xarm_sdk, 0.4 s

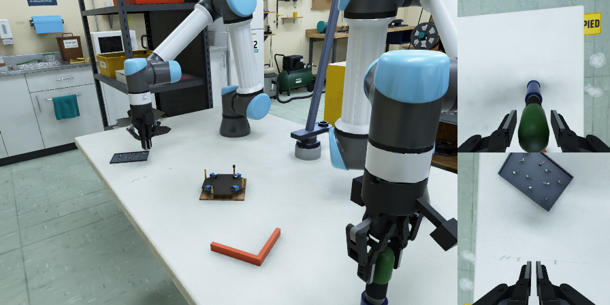R 549 -276 872, 1 1 -100, -99 -14 -1, 7. L 523 644 946, 0 0 -100, 100 -9 0, 52. Camera 917 860 1295, -50 -78 -38, -83 55 -5
right.set_servo_cartesian([549.2, -276.1, 871.6, -179.4, 0.4, -81.7])
right.set_gripper_position(71)
left.set_servo_cartesian([523.4, 644.2, 946.0, 179.9, 0.2, 85.0])
left.set_gripper_position(516)

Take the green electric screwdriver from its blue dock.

right.set_servo_cartesian([578.7, -363.2, 870.7, -179.7, -0.2, -106.8])
right.set_gripper_position(80)
left.set_servo_cartesian([523.3, 644.3, 946.1, 180.0, 0.2, 85.0])
